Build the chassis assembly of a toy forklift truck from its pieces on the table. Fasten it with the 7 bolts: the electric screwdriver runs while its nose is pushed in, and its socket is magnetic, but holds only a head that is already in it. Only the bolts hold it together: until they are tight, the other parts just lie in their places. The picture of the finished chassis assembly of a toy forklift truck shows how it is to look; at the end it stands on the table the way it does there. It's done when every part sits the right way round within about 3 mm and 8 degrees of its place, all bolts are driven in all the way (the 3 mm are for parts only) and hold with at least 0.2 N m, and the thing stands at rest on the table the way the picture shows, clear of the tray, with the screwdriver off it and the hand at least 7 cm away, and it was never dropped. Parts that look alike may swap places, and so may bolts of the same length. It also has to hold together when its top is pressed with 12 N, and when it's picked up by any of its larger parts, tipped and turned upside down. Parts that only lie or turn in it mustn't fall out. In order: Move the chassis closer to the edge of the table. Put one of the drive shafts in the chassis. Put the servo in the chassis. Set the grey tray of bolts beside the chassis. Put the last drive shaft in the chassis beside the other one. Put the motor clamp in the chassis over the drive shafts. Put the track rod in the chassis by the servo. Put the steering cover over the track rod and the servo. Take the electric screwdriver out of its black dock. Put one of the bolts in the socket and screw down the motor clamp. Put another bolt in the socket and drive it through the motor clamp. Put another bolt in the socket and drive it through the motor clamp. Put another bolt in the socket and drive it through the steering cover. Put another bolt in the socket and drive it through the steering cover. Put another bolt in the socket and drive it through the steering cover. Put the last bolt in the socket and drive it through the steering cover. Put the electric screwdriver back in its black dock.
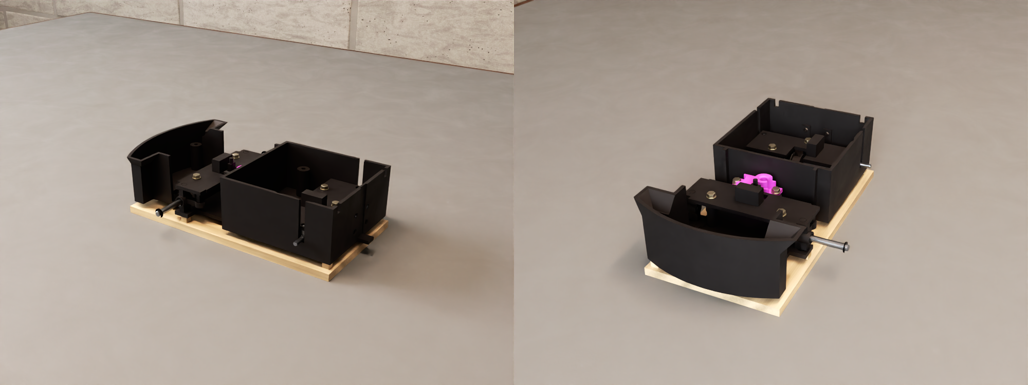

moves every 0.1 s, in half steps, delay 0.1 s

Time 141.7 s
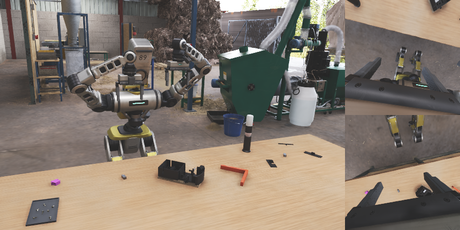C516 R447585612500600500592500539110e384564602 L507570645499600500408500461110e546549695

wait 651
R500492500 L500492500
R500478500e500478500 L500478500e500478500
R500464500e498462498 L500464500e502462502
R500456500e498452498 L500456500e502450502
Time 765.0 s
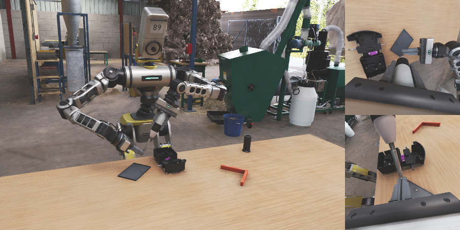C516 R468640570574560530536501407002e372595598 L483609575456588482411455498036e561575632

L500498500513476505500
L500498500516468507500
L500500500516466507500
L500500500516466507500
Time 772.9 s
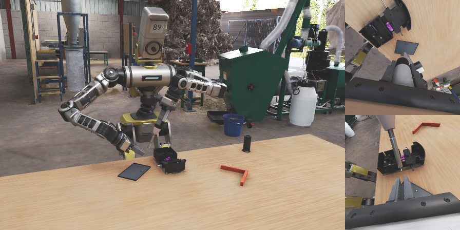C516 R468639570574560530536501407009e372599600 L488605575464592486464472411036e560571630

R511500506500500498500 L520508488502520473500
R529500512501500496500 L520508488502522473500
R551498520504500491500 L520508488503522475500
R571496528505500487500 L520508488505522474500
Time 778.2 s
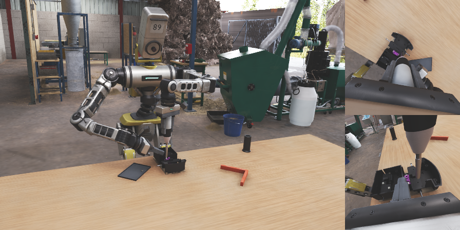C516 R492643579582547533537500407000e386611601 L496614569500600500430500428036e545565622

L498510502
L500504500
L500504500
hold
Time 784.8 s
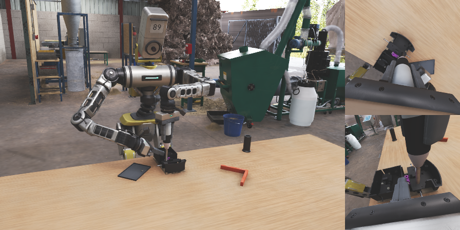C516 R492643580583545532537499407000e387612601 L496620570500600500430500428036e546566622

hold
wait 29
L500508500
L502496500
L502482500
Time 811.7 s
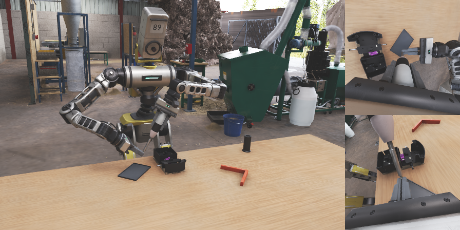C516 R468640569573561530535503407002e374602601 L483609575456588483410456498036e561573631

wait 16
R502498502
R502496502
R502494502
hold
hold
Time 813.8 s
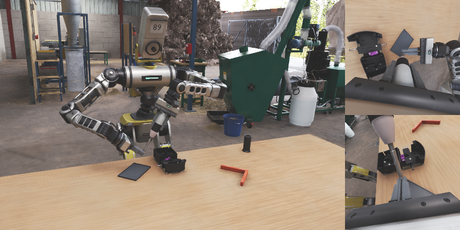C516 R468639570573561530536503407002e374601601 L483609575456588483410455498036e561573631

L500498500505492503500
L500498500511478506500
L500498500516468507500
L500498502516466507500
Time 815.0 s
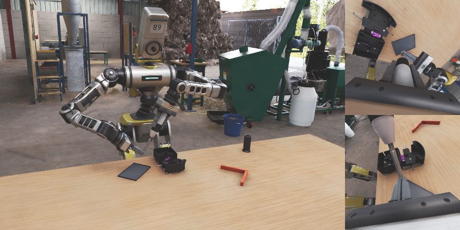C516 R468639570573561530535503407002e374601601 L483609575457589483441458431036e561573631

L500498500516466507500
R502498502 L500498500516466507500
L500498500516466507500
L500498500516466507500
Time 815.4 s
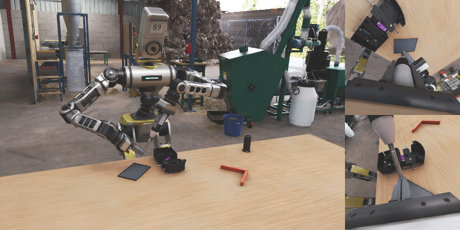C516 R468639570573561530535503407002e374601601 L483609575457589483460464415036e561573631

L500496500511476504500
L500496500504490501500
hold
hold
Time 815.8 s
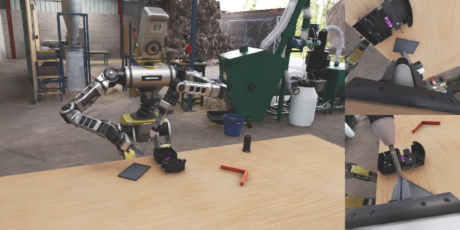C516 R468639570573561530535503407002e374601601 L483609575457589483473470408036e560573631

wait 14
R500502500500500500514
R500502500500500500508
hold
hold
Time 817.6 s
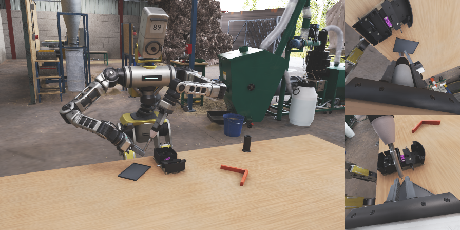C516 R468639570573561530535503407009e374602601 L483608575457589483473470408036e560573631

hold
hold
hold
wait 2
Re501506504
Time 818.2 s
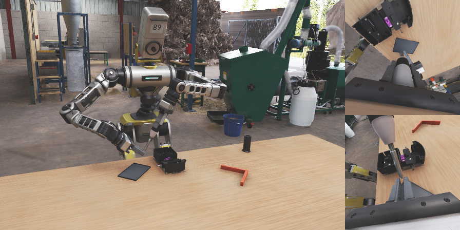C516 R468639570573561530535503407009e374602601 L483608575457589483473470408036e560573631

hold
L500498500
hold
hold
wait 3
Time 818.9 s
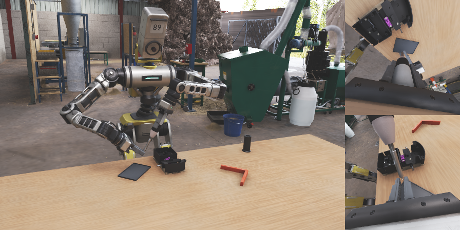C516 R468639570573561530535503407009e374602601 L483609575457589483473470408036e560573631

hold
hold
hold
hold
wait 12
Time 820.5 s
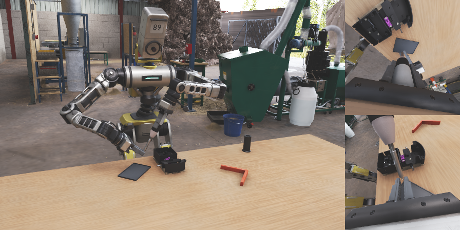C516 R468639570573561530535503407009e374602601 L483609575457589483473470408036e560573631

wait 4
L502496502
L507484505
L515470505
L528476504500506492500
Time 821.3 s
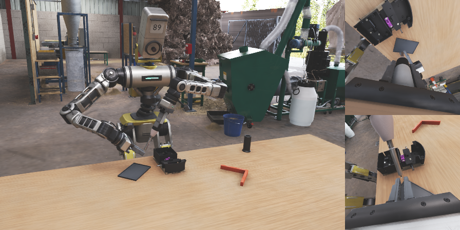C516 R468639570573561530535503407009e374602601 L486605576458589483473470409036e562571632

L537490502500514482500
L540500498501518477500
R502500502500500500491 L540506498501520475500
R521498510500500498500 L541508499502522473500
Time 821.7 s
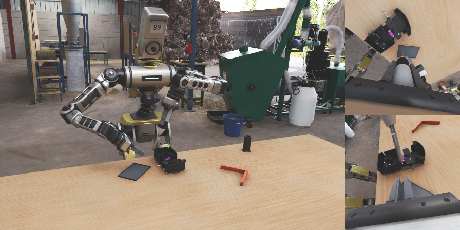C516 R469639570573561530535503407000e374602601 L493605576470595488458476413036e561567631

R545498519 L543508499502522473500
R569498526499500496500 L542508497505522474500
R585498533499498494500 L542508497505522476500
R585500535499498494500 L538506498506522478500
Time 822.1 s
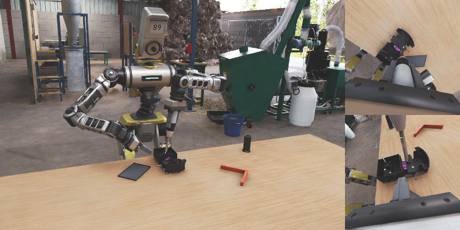C516 R483639575575559530536502407000e382606599 L503608575488599495440489421036e559563629

R576504531499500494500 L535506499506518480500
R556512523 L524502499505514485500
R535516513500500498500 L516500501502510489500
R516510507 L508500500
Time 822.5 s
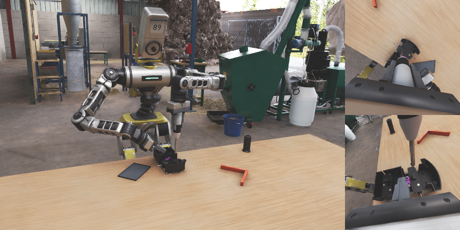C516 R495641581576557530537501407000e390611598 L509609575499600499430499428036e558561628

hold
L500498500
hold
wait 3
L500498500502500500500
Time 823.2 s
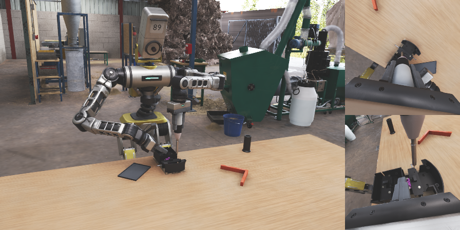C516 R496642581576557530537500407000e390611598 L509609575500600499430499429036e558561628

hold
hold
hold
hold
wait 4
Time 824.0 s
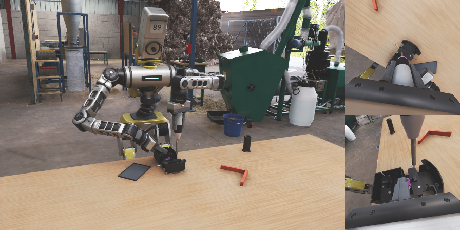C516 R496642581576557530537500407000e390611598 L509609575500600500430500429036e557561628

hold
hold
hold
hold
hold
R500500500
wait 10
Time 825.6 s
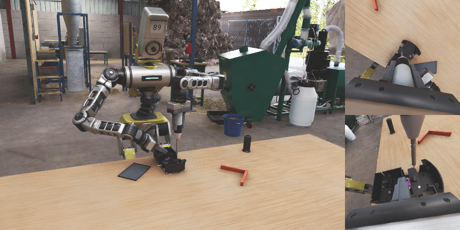C516 R496642581576557530537500407000e390611598 L509609575500600500430500429036e557561628

hold
hold
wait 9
R500502500 L500506500
R500508500 L500522500
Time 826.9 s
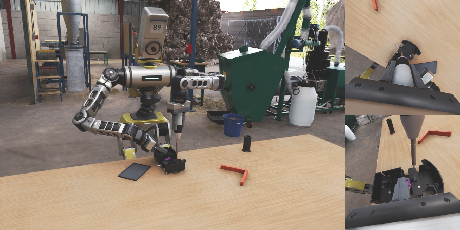C516 R496642581576557530537500407000e390611598 L509610575500600500430500429036e557561628

R502510502 L500530500
L500528500
L500518500
L500510500
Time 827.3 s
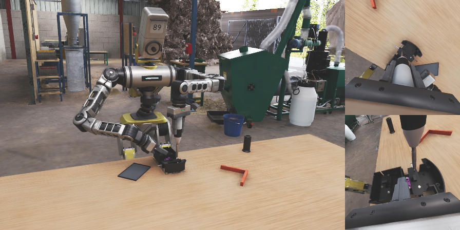C516 R496643581576557530537500407000e391611599 L509616575500600500430500429036e558565628

L500504500
L500502500
L500502500
hold
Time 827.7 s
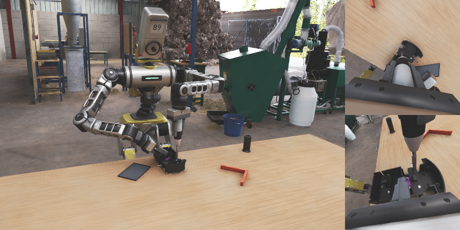C516 R496643581576557530537500407000e391611599 L509617575500600500430500429036e557565628

hold
hold
hold
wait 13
R500504500 L500502500
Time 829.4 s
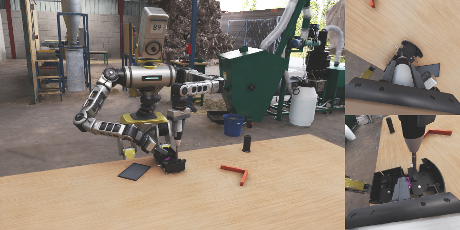C516 R496643581576557530537500407000e391611599 L509617575500600500430500429036e558565628

R500510500 L500506500
R500514500 L500510500
R498516500 L500512500
R496518501 L500514500
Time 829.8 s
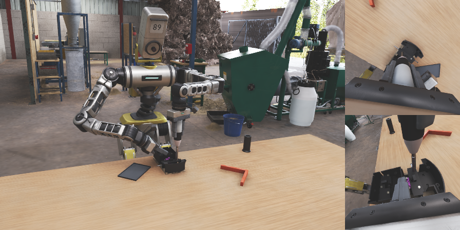C516 R496643581577556530537500407000e391612599 L509618575500600500430500429036e557566628

hold
L500510500
L500512500
R498516500 L500512500500500500500
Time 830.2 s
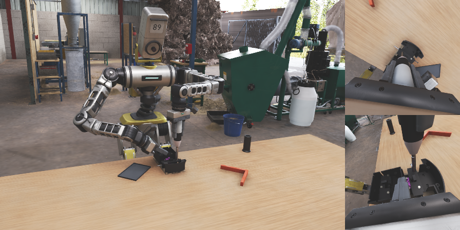C516 R496643581578555530537500407000e391612599 L509619575500600500430500429036e557566628

hold
L502512500
hold
L500512500
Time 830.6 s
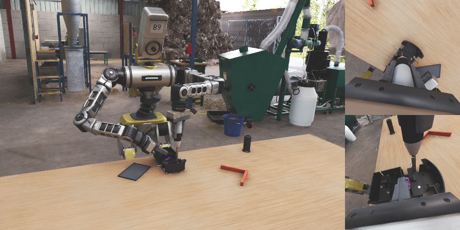C516 R496643581577556530537500407000e391612599 L509619575500600500430500429036e558566628

L500514500
hold
hold
R497518503
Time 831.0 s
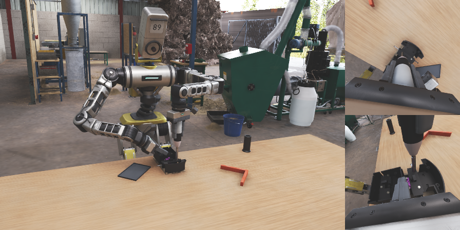C516 R496643581577556530537500407000e391612599 L509619575500600500430500429036e557566628

hold
hold
R498516500
hold
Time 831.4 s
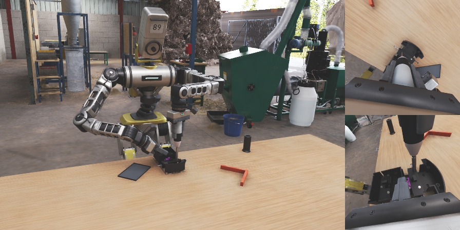C516 R496643581578555530537500407000e391612599 L509619575500600500430500429036e557566628

R498518500
hold
L502512500
R498516500
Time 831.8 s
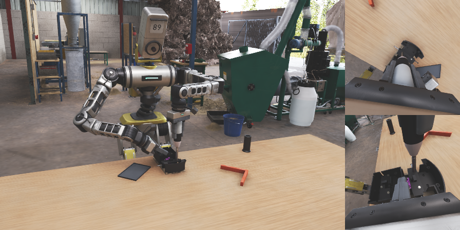C516 R496643581578555530537500407000e391612599 L509620575500600500430500429036e558566628

L500514500
hold
R496518501
hold
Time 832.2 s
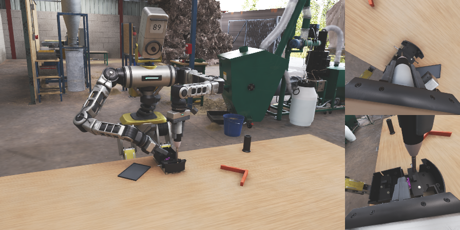C516 R496643581578555530537500407000e391612599 L509620575500600500430500429036e557567628

hold
hold
hold
L502514500
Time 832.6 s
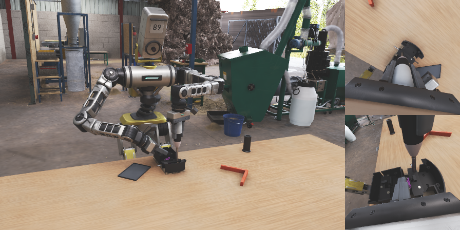C516 R496643581578555530537500407000e391612599 L509620575500600500430500429036e557567628

hold
hold
L500514500
hold
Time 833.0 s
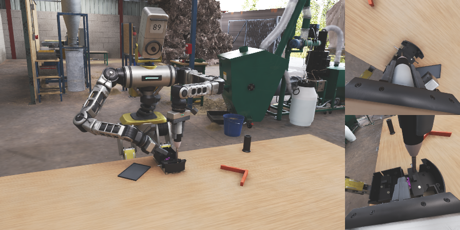C516 R496643581578555530537500407000e391612599 L509620575500600500431500428036e558567628

R498516500 L500516500
hold
hold
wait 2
Re497492495
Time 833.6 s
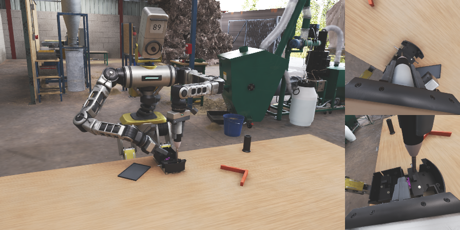C516 R496643581577556530537500407000e391612599 L509620575500600500430500429036e557567628

hold
hold
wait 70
L500504500
L500488500
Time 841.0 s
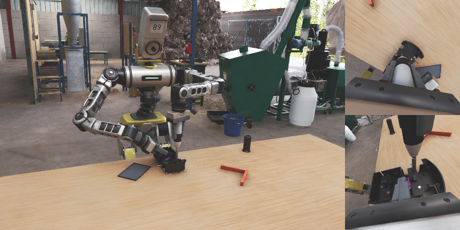C516 R496643581577556530537500407000e390611598 L509620575500600500430500429036e557566628

L500470500
L500454500
L502438500
L502432500
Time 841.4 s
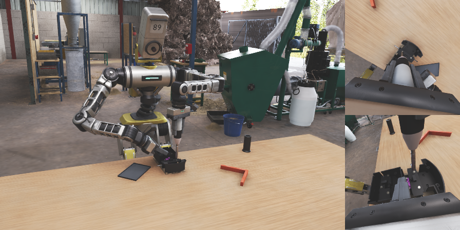C516 R496643581577556530537500407000e390611598 L509611575500600500430500429036e558562628

R490506500 L526440515500494500500
R481490496499500504540 L559456536500484500500
R466468493494498509540 L584474548500478500500
R447450493489496515540 L589486551500478500500
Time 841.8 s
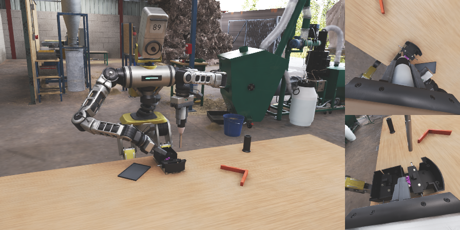C516 R493642580576557530537500407016e387608597 L518601580500600499436500423036e567558635

R429448493482494522529 L589494555502478500500
R419446495480492529500 L589496555502476500500
R416446498478490531500 L591498554502476500500
R416446498478488533500 L590500556500476500500
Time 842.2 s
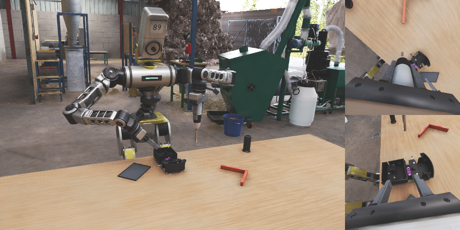C516 R478630579563574524542494409060e376595595 L537600592500600500450500413036e580559651

R413446496480488533500 L590500556500476500500
R412446498480488533500 L591500554502476500500
R414446498481488535500 L591500552502478500500
R415446496483488534500 L590500550500478500500
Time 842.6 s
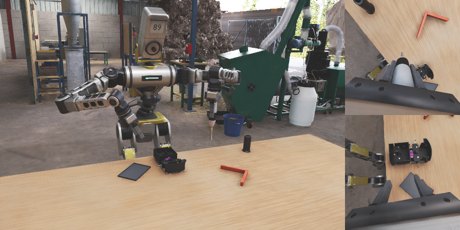C516 R456616578538592514552492415060e370583594 L560600605500600500469500405036e589560670

R415446496483486534500 L589500551500476500500
R413446496485486534500 L587502551502476500500
R418448497487486534500 L587500553502476500500
R426450497488488531500e488456503 L591498552500476500500
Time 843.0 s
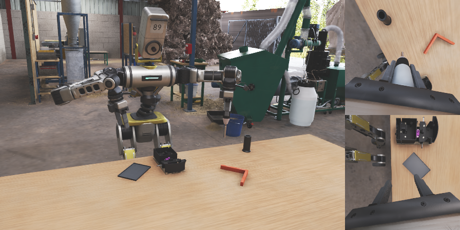C516 R438605577513599505562496421060e366575594 L579601617499600501486500401036e592561686

R440460498491490524500e487454505 L591496552500476498500
R457472501494492518500e487464507 L589498551500476498500
R476484501496496511500 L582498548502478500500
R490494500 L576498547502480500500
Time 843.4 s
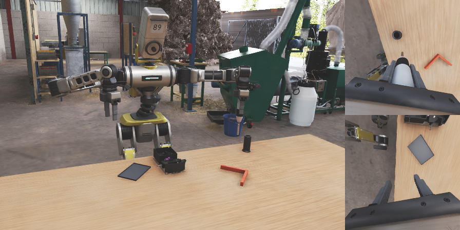C516 R429598577500600499566500425060e363567596 L597600627500600500502500400036e592561698

L561500538500484500500
R500500500 L545498527500488498500
L524496515
L507496505500498500500
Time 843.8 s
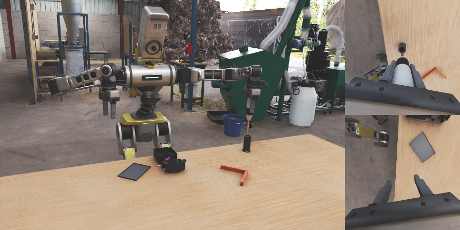C516 R428598577498600499566501425060e363567596 L609601634500600501513501401036e591561702

L500498500
hold
hold
hold
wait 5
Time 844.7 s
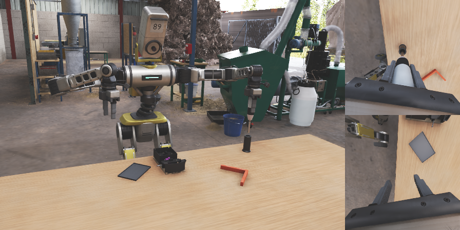C516 R428598577499600499566501425060e363567596 L609601634500600500514500401036e591561702

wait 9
L500500500
L500512500
L500524500
L500528498
L500528500
